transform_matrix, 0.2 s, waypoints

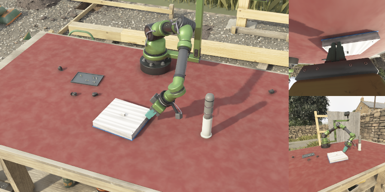R 442 134 44, -7 -58 -81, 99 -10 -1, 6. Camera 1655 613 1116, -74 -31 -60, -37 93 -2
matrix: 0.076 0.995 -0.068 0.442 0.811 -0.102 -0.576 0.134 -0.580 -0.011 -0.814 0.044; gripper: 0.006

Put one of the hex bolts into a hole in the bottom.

matrix: 0.075 0.995 -0.065 0.440 0.814 -0.099 -0.572 0.132 -0.576 -0.010 -0.817 0.041; gripper: 0.000
